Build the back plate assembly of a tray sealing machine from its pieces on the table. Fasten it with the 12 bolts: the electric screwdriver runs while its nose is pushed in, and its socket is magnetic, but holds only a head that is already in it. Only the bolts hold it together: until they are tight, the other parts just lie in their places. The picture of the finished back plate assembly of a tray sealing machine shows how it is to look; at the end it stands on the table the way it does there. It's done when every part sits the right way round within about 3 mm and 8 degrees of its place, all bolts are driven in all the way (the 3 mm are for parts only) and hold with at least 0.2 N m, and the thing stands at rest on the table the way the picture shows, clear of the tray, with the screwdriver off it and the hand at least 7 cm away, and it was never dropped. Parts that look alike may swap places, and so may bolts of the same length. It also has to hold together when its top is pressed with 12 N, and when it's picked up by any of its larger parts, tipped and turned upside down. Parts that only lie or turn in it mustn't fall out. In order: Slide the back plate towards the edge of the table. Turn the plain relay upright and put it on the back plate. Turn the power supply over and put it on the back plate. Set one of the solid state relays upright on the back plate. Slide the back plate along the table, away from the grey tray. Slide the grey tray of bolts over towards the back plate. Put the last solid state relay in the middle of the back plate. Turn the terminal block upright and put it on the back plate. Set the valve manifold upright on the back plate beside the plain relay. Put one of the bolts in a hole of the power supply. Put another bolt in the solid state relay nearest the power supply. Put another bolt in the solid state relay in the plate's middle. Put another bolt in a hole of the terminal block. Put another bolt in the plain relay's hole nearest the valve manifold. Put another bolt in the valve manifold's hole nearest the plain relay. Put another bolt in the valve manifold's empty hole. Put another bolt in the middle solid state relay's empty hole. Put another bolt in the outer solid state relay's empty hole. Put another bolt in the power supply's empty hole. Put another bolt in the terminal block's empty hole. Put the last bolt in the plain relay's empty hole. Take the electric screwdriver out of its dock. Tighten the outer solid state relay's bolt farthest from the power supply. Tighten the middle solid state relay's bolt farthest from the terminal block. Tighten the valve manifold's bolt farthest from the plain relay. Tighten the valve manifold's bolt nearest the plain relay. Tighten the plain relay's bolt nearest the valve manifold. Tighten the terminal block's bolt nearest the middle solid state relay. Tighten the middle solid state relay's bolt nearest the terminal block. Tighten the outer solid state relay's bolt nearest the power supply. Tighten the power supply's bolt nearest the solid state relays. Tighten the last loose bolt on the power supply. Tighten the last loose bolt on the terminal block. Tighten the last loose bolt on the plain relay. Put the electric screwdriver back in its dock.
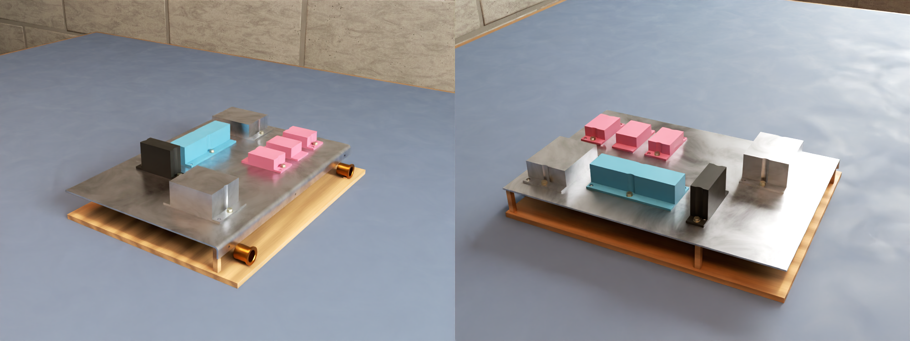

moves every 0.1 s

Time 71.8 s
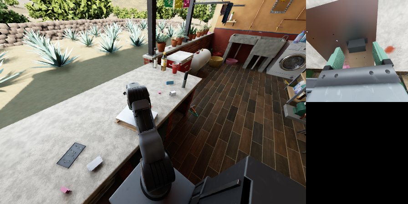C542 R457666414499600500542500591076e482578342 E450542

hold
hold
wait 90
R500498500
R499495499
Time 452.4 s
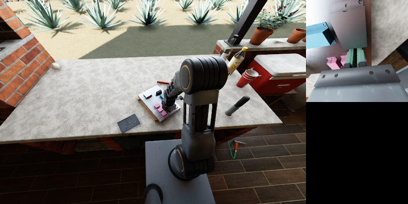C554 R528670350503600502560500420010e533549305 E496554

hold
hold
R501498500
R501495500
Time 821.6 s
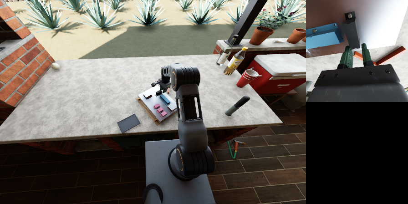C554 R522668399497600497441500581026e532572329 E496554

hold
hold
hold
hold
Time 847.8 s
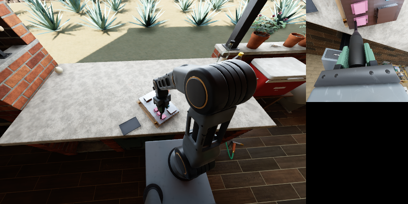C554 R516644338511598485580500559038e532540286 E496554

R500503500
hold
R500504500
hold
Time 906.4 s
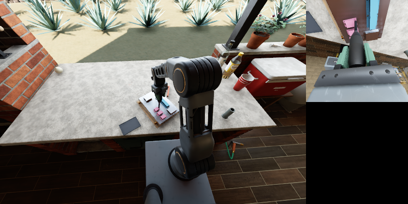C554 R513644363510598486580500559038e528548303 E496554

R500503500
hold
hold
R500504500
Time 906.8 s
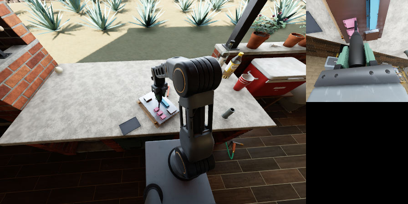C554 R513644363510598486580500559038e528548303 E496554

hold
hold
hold
hold
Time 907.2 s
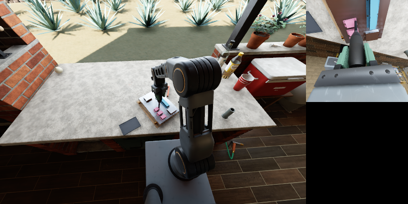C554 R513644363510598486580500559038e528548303 E496554

hold
R500504500
hold
hold
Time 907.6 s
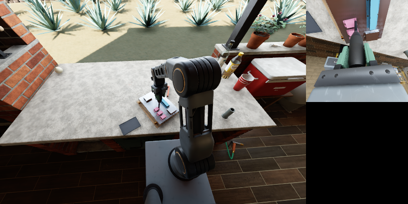C554 R513645363511598486580500560038e528548303 E496554

hold
hold
hold
R500504500
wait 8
R501503500
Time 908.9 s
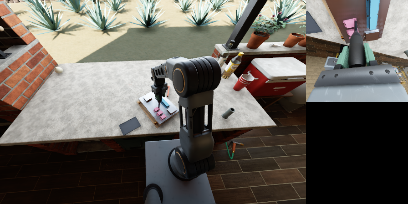C554 R513645363510598486580500559038e528548303 E496554

R501501500
R500499500
R500497500
R500494500
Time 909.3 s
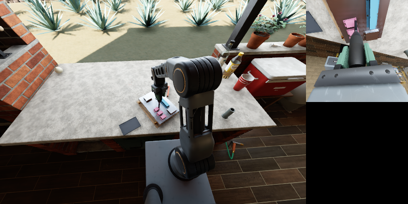C554 R513644362510598486580500559038e528548302 E496554

R501491500
R502489501
R502492501
R502494500
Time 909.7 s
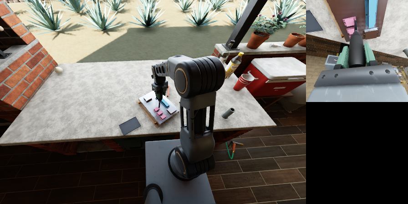C554 R513641363510598486580500559038e529547301 E496554

R503495497
R506495491
R510495485
R515495479
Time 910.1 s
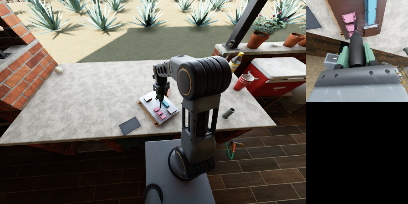C554 R516639359510598486580500559038e531545297 E496554

R520496473
R520498473
R517500475
R513501482
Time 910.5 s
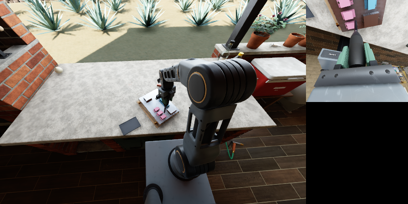C554 R524638348510599486580500559038e534540288 E496554

R509501489
R505500495
hold
hold
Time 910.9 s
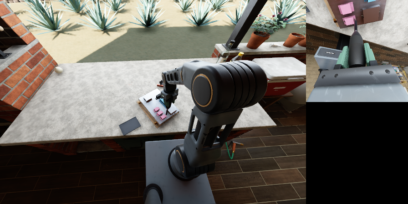C554 R527639345510598486580500559038e536539285 E496554

hold
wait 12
R498501500
R496503500
R497504500
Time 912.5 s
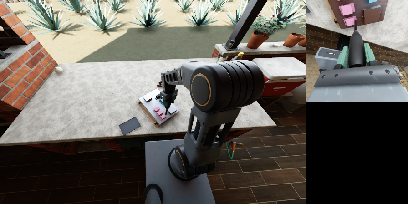C554 R526640345510598486580500559038e535540286 E496554

R499504500
R500503500
R500503500
R500504500
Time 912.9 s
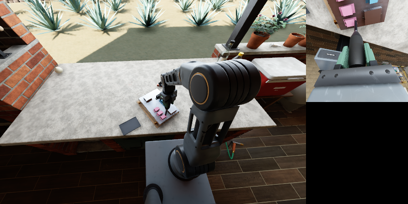C554 R525642345510598486580500559038e535540287 E496554

R500504500
R500504500
hold
hold
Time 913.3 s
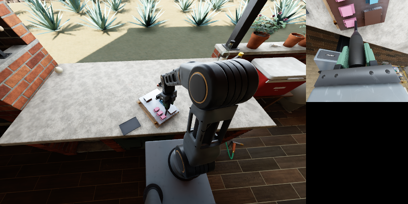C554 R525643345511598486580500559038e535540288 E496554

R500503499
hold
R500503500500501501500
R500502500
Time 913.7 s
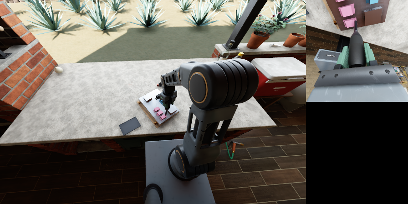C554 R525643345510598486581500559038e535541288 E496554

R500502500
hold
R500503500
hold
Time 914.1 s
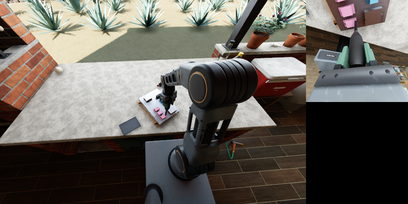C554 R525644345510598486581500559038e534541289 E496554

hold
R500503500
hold
hold
